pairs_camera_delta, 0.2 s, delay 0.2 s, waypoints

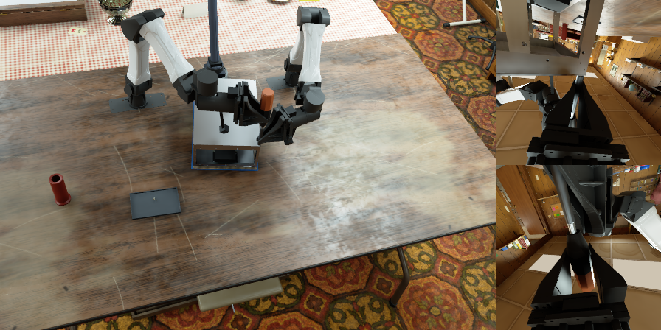R 47 -145 1490, 100 7 6, 1 -77 64, 36. L 40 -78 1572, -90 35 -26, 43 72 -54, 10. Camera 2071, 9 -62 -78

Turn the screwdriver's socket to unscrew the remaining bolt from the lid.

R: position x=+0 y=+0 z=-1 rotation rx=-0.1 ry=+0.0 rz=+0.2 grip=-10 | L: position x=+0 y=+0 z=+0 rotation rx=+1.2 ry=-7.5 rz=-9.5 grip=-10
